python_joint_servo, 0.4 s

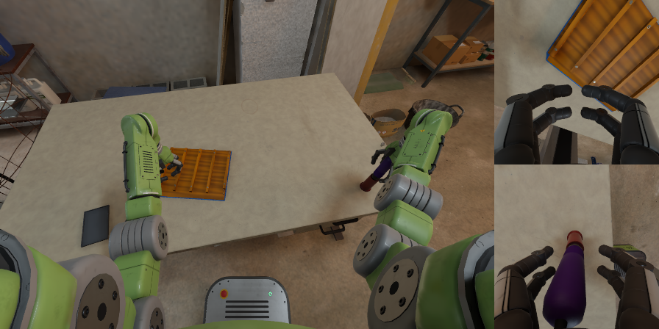R joints 37 34 30 31 139 120 -78, 535 -533 900, -2 2 -100, -100 0 2, 68, tips 19 -43 146, 18 41 146, -18 42 146, -18 -43 146. L joints 14 -10 71 43 132 131 -117, 513 300 912, 0 0 -100, 57 -82 0, 12, tips 19 14 131, 18 -14 131, -18 -14 131, -18 14 131. Torso joints 751. Base. Head 0 56. Camera 105 -1 1586, 56 0 -83, 0 -100 0
right.servo_j([0.639, 0.601, 0.523, 0.546, 2.431, 2.092, -1.354])
right.gripper.move(0.068)
right.move_thumb(0.019, -0.043, 0.146)
right.move_index(0.018, 0.041, 0.146)
right.move_middle(-0.018, 0.042, 0.146)
right.move_ring(-0.018, -0.043, 0.146)
left.servo_j([0.238, -0.166, 1.237, 0.752, 2.308, 2.295, -2.036])
left.gripper.move(0.012)
left.move_thumb(0.019, 0.014, 0.131)
left.move_index(0.018, -0.014, 0.131)
left.move_middle(-0.018, -0.014, 0.131)
left.move_ring(-0.018, 0.014, 0.131)
torso.move(0.751)
base.move(0.000, 0.000, 0.000)
head.move(0.000, 0.977)

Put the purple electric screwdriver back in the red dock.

right.servo_j([0.640, 0.590, 0.547, 0.549, 2.418, 2.116, -1.369])
right.gripper.move(0.066)
right.move_thumb(0.018, -0.041, 0.146)
right.move_middle(-0.018, 0.041, 0.146)
right.move_ring(-0.018, -0.041, 0.146)
left.servo_j([0.239, -0.167, 1.238, 0.752, 2.308, 2.295, -2.037])
left.gripper.move(0.011)
left.move_thumb(0.019, 0.013, 0.131)
left.move_index(0.018, -0.014, 0.130)
